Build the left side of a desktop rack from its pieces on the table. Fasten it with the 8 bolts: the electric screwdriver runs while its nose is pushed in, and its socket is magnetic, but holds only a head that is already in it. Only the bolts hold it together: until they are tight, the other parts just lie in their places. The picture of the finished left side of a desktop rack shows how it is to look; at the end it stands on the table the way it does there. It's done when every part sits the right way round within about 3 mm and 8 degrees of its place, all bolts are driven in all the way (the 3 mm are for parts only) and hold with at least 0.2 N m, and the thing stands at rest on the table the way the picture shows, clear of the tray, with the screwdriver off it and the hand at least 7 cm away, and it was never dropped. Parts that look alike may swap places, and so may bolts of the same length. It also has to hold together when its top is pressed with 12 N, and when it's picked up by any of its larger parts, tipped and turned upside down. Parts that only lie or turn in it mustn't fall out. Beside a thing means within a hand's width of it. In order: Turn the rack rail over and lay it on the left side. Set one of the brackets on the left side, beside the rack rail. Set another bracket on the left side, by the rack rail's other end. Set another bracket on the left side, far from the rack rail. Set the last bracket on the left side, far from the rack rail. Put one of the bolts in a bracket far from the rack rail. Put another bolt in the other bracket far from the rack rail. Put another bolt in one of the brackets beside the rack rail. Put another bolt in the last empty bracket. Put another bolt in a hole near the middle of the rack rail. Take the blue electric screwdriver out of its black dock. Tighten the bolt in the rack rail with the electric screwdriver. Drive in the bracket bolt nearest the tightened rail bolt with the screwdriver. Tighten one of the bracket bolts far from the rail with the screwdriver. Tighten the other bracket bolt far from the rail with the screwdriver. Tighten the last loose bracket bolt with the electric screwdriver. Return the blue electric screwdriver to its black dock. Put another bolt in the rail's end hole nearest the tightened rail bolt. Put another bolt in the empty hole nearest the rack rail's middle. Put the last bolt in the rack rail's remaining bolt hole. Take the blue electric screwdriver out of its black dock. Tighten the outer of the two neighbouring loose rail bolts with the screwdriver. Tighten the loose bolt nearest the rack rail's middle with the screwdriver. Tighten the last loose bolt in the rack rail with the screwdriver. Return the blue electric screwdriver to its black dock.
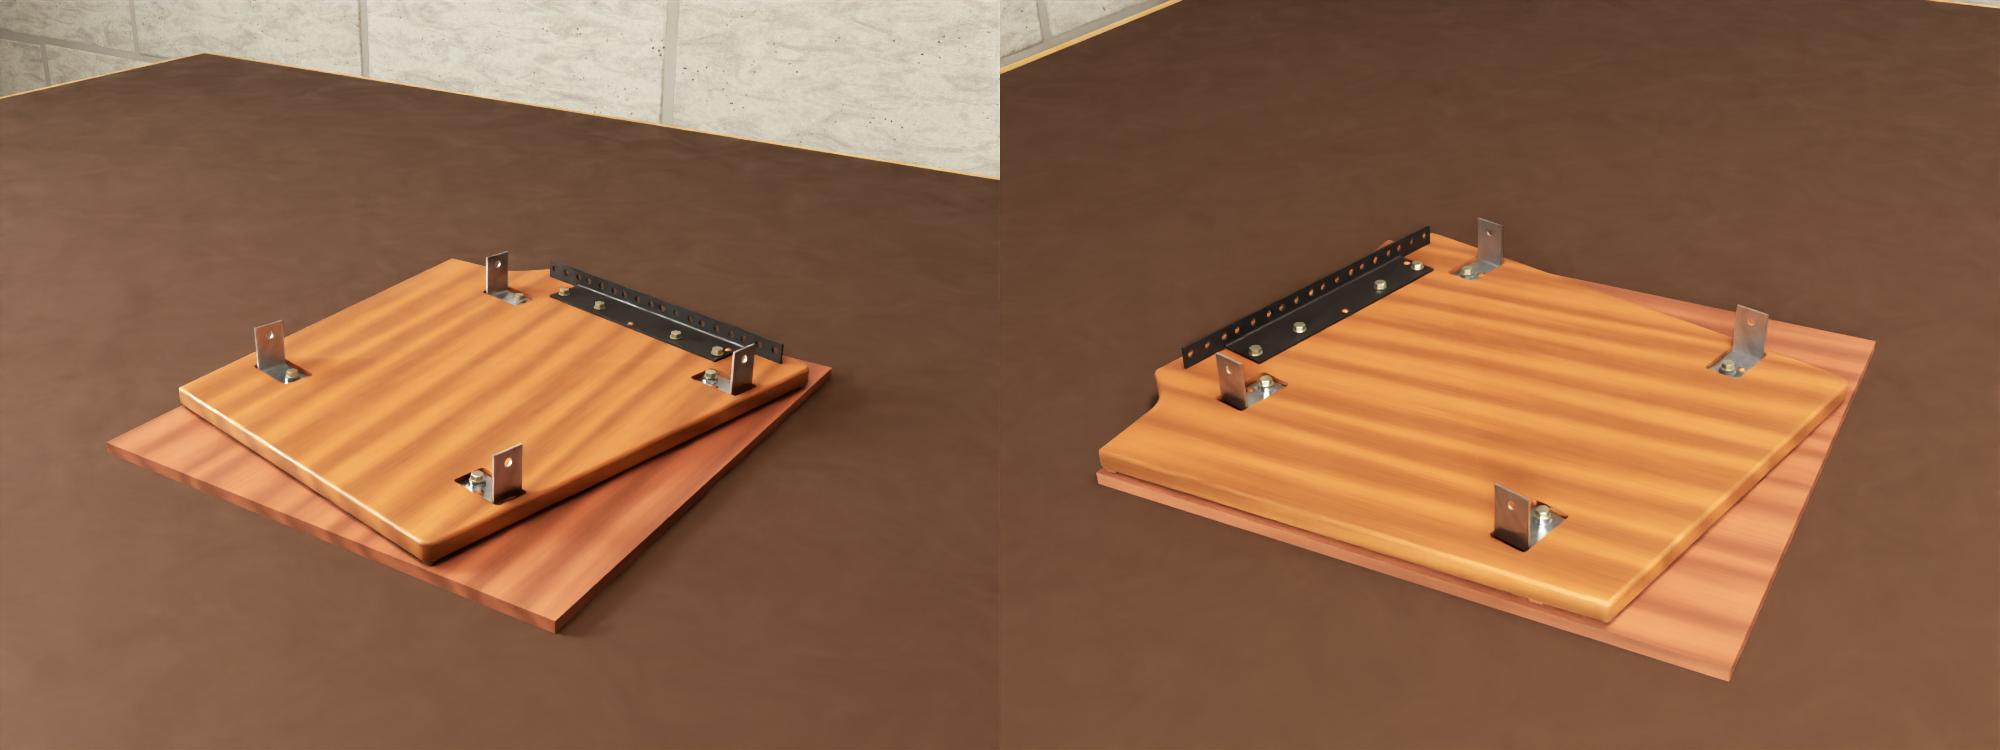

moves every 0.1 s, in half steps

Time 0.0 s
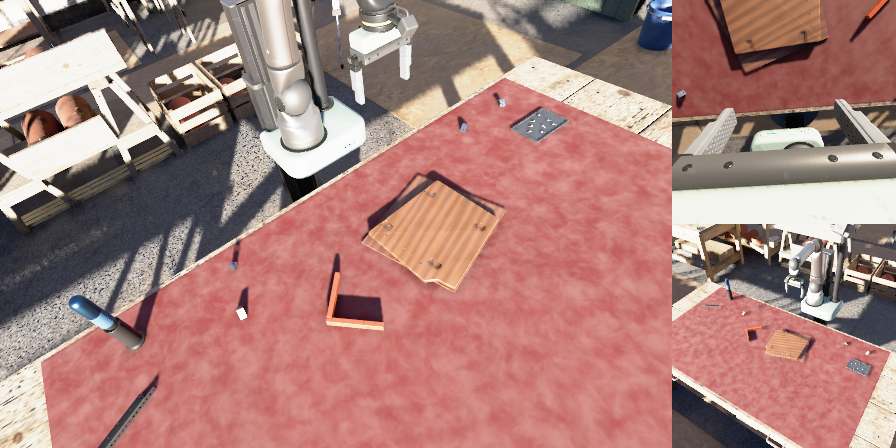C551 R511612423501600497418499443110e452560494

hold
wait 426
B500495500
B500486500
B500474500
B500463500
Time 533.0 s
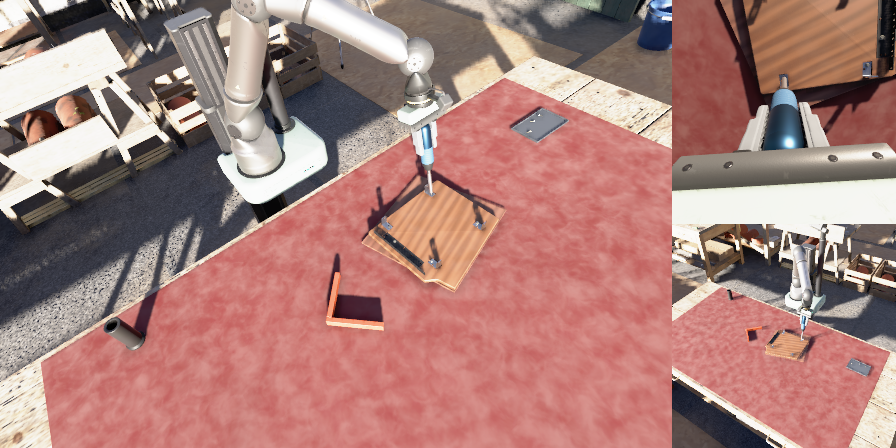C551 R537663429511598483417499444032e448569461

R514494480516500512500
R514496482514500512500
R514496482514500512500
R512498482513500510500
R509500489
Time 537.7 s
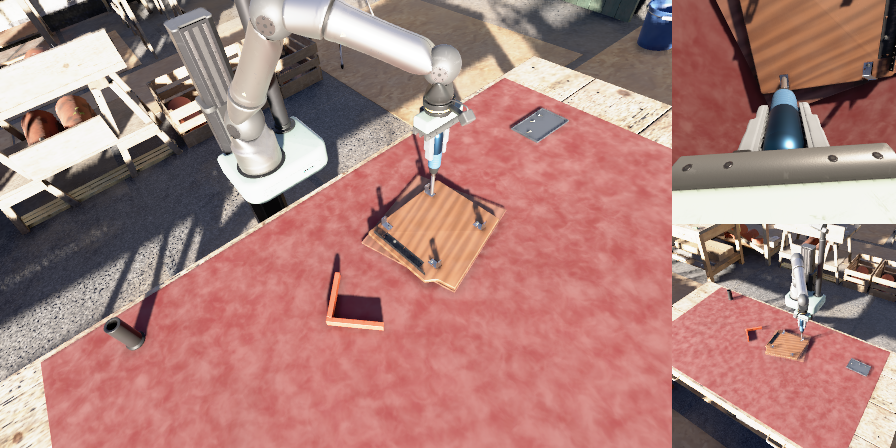C551 R541663424501600496418498443032e457576453

hold
hold
hold
hold
hold
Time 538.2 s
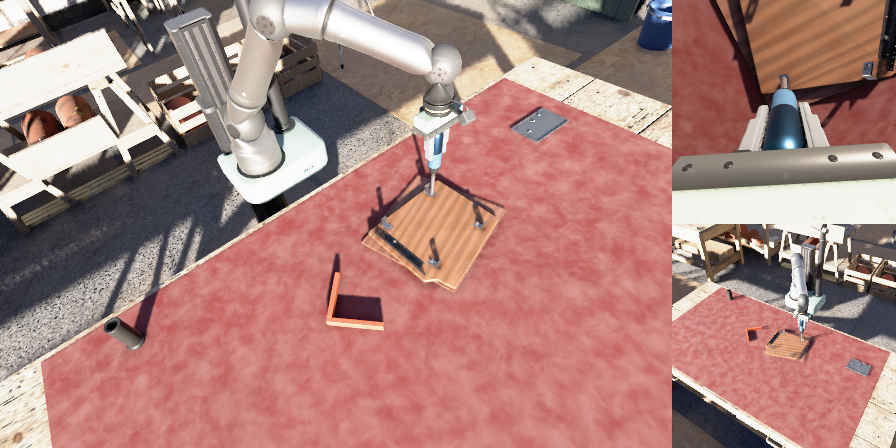C551 R541663424501600496418498443032e457576453

hold
hold
hold
hold
hold
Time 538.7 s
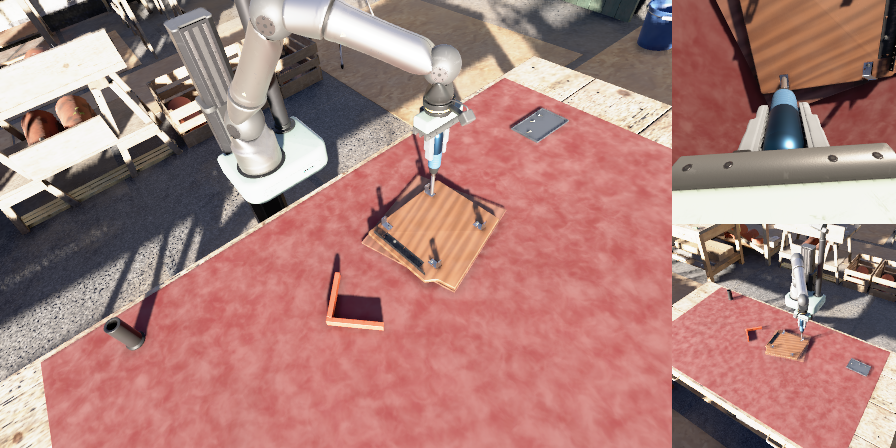C551 R541663424501600496418498443032e457576453

hold
hold
hold
hold
hold
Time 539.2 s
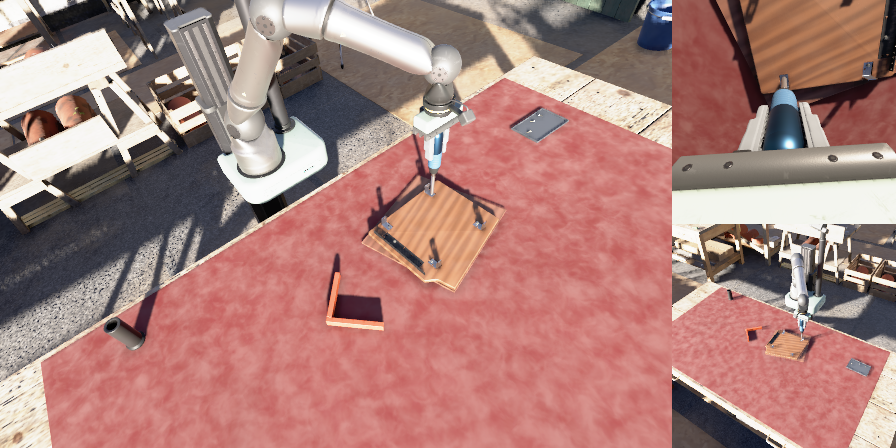C551 R541663424501600496418498443032e457576453

hold
hold
hold
hold
hold
hold
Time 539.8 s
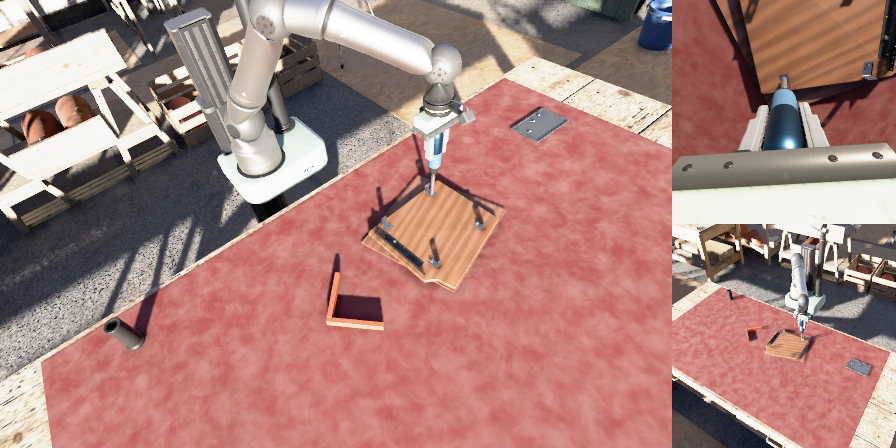C551 R541663424501600496418498443032e457576453

hold
hold
hold
hold
hold
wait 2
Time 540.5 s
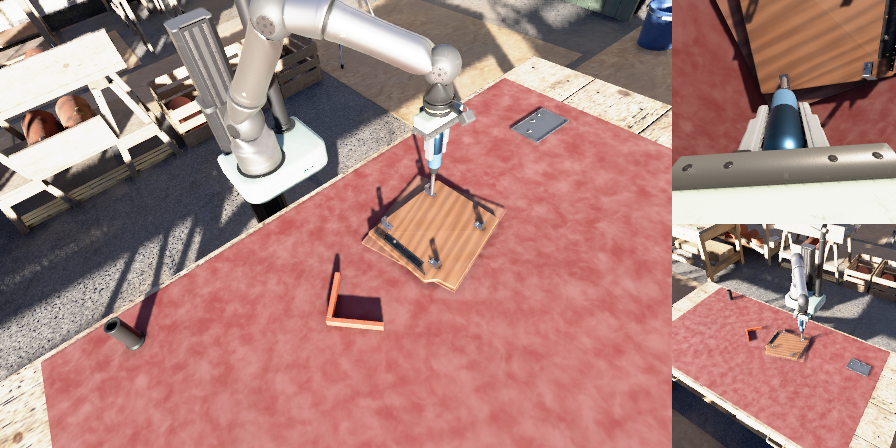C551 R541663424501600496418498443032e457576453

hold
hold
hold
hold
R500500500
R500502498
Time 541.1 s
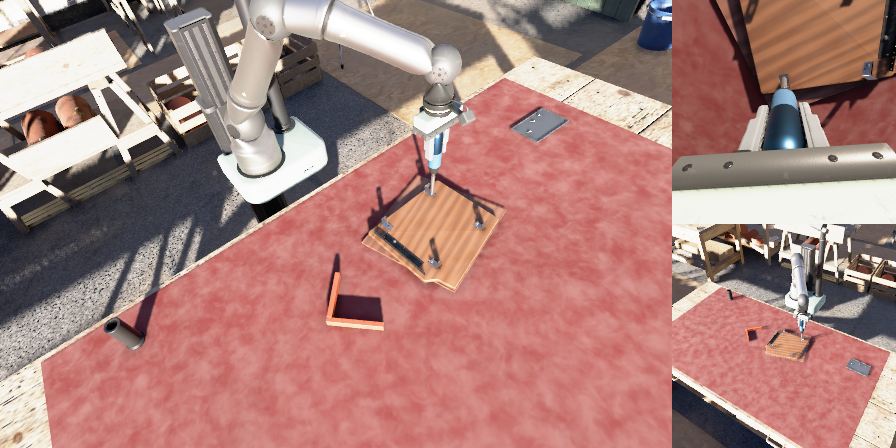C551 R541663424501600496418498443032e457576453

R500504498
R500506500
hold
R502506500
R500508500
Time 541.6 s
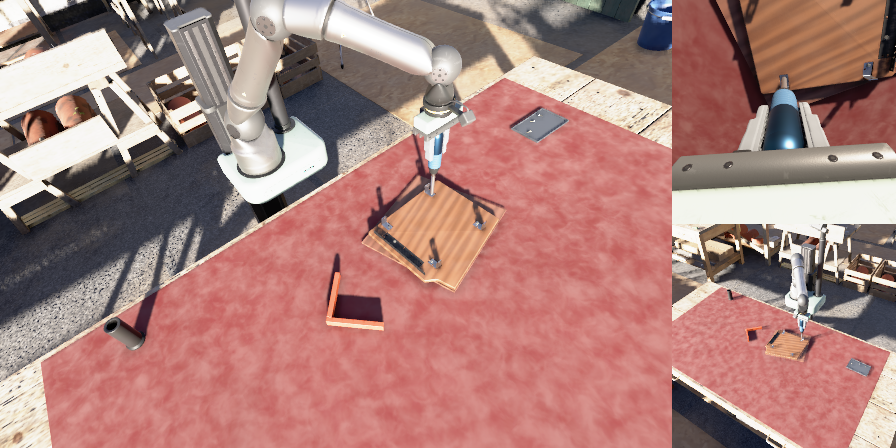C551 R541663424501600496418498443032e458576452

R500508498
hold
hold
R500506498
hold
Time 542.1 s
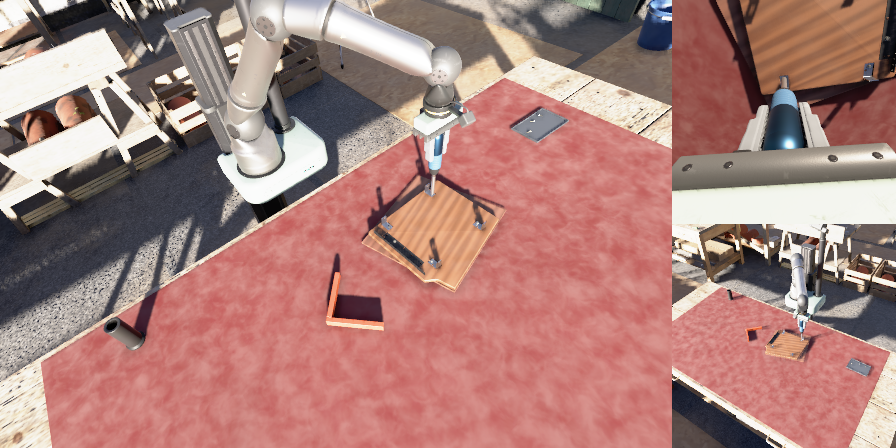C551 R541664424501600496418499443032e458576452

R498508498
hold
R500508500
hold
R500508500
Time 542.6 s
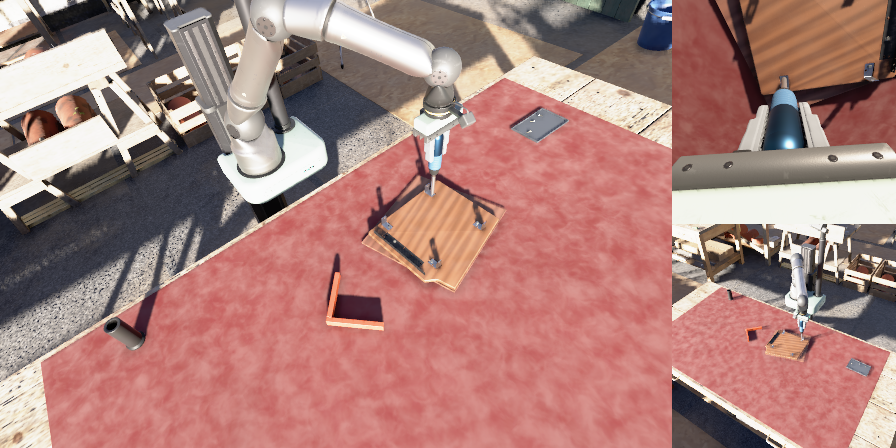C551 R541664424501600496418499443032e458577452

hold
hold
R500508500
hold
R500510500
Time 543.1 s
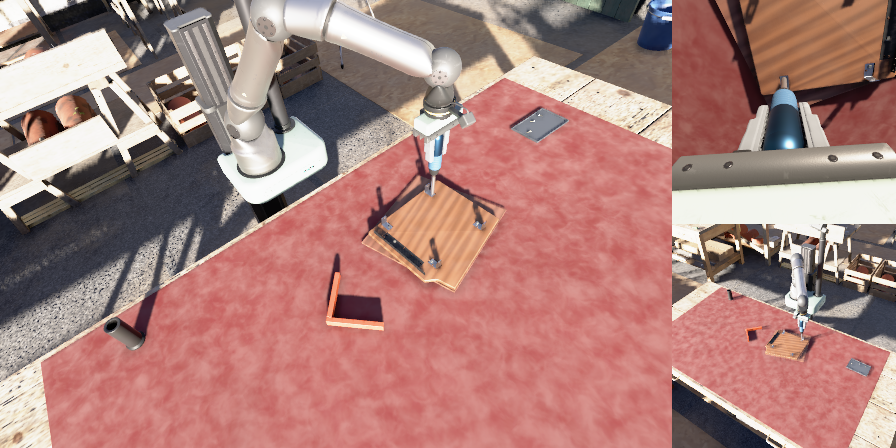C551 R541664424501600496418499443032e458577452

hold
hold
hold
hold
R498510500
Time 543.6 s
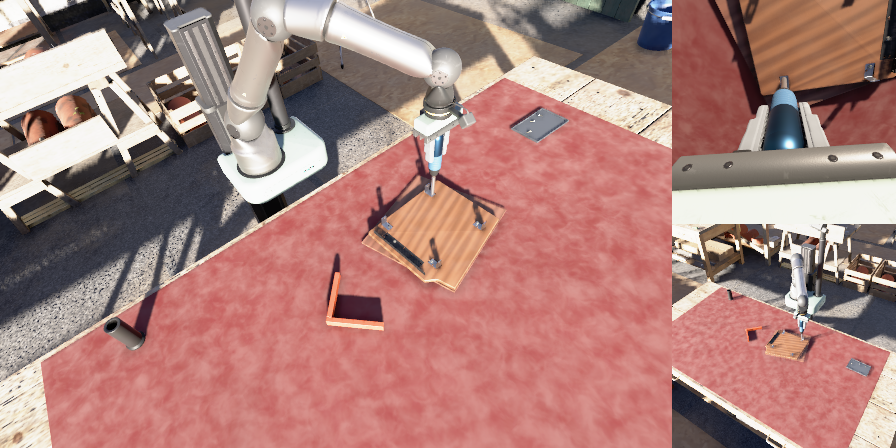C551 R541664424501600496418499443032e458577452

hold
hold
hold
R500510500
hold
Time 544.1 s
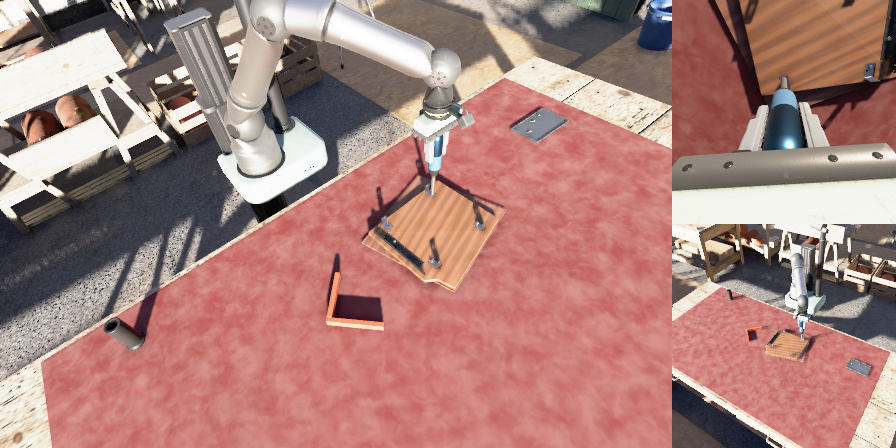C551 R541665424501600496418499443032e458577452

R500508500
hold
hold
hold
hold
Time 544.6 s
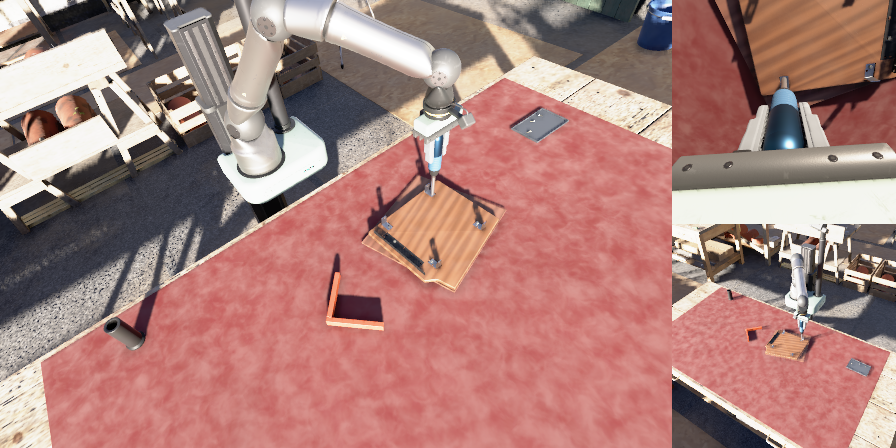C551 R541665424501600496418499443032e458577452

hold
hold
hold
hold
hold
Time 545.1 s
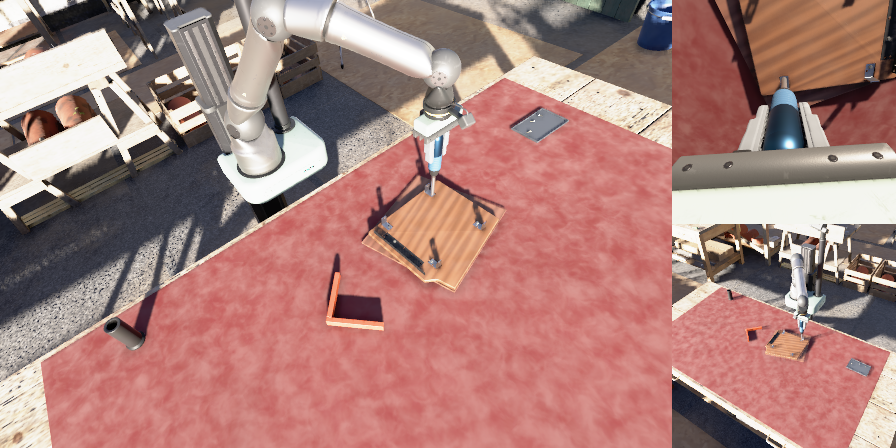C551 R541665424501600496418499443032e458577452

hold
hold
hold
hold
hold
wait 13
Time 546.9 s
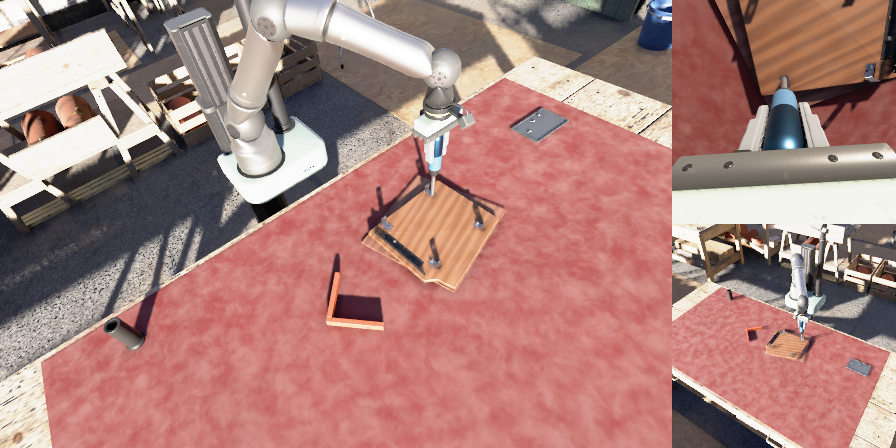C551 R541665424501600496418499443032e458577452

hold
hold
hold
hold
hold
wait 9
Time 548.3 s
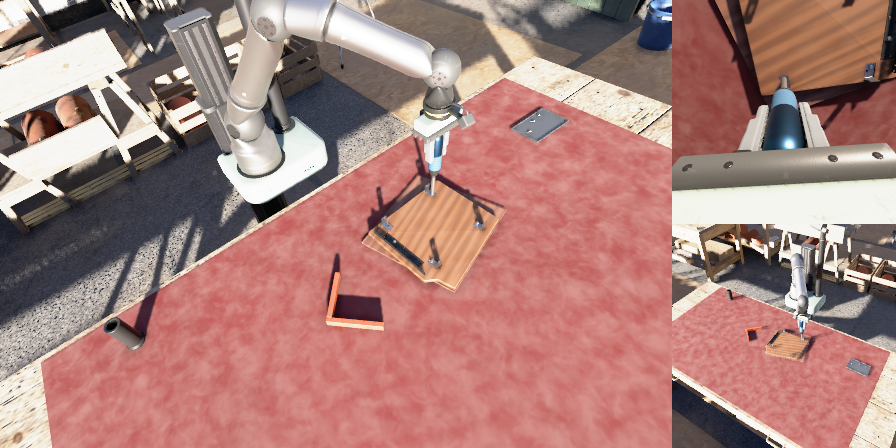C551 R541665424501600496418499443032e458577452

hold
hold
hold
hold
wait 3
R500506498
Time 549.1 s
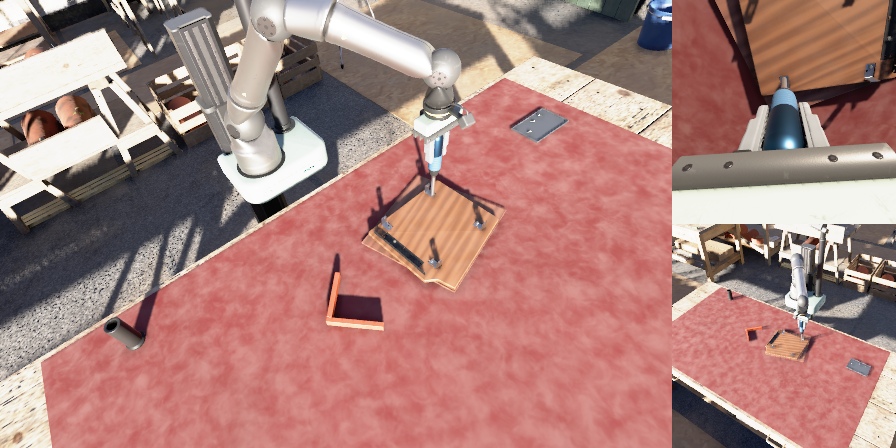C551 R541665424501600496418499443032e458577452

R501504494506500501500
R500500486512498500500
R502500482514498502500
R501502480516500502500
R501504478518500502500
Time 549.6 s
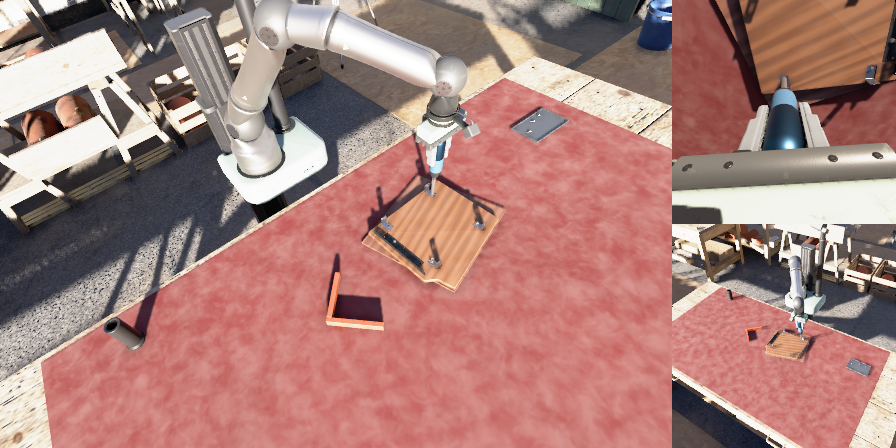C551 R542664420500600507418504443032e460580447

R501504478520500501500
R501504478518500502500
R501504478518500502500
R501504478520500501500
R501506478520500501500
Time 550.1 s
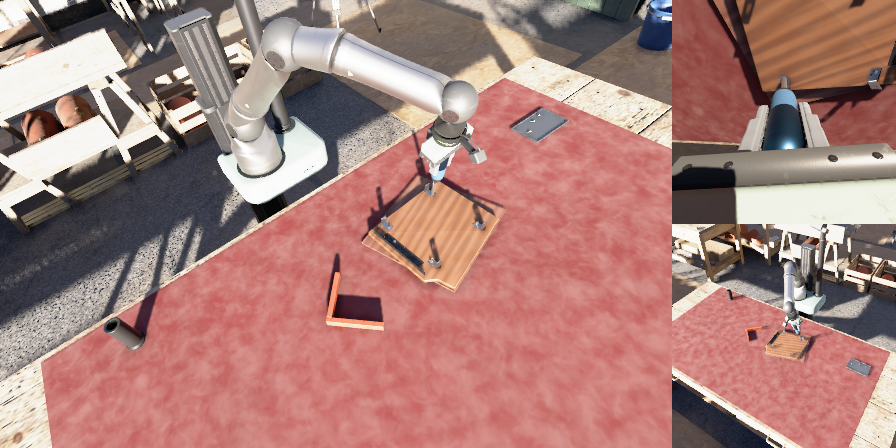C551 R542666414498597526418514444032e463587436

R499506480518500502500
R501506480518500502500
R501498480514500502500
R499486480510500501500
R500460486504502500500
